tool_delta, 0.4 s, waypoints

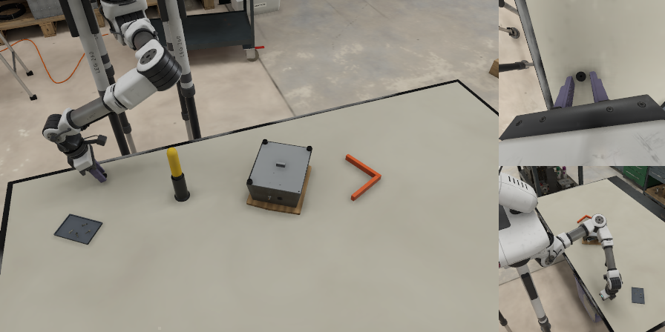R -516 938 893, 24 97 10, 38 0 -93, 30. Base. Camera 954, -3 72 70, 100 4 0

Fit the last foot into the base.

R500500500500500500470 B500500500
